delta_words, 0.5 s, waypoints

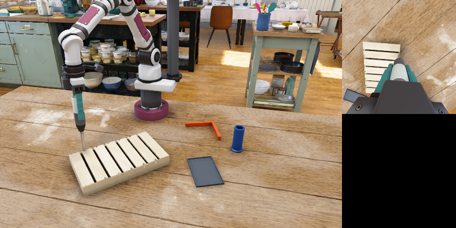R -316 425 797, -5 100 -4, -50 1 86, 35. Camera 1376, 0 47 88, 100 0 0

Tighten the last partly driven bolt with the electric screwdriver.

R right 28 down 4 away 15 tipnear 5 tipleft 9 close 34
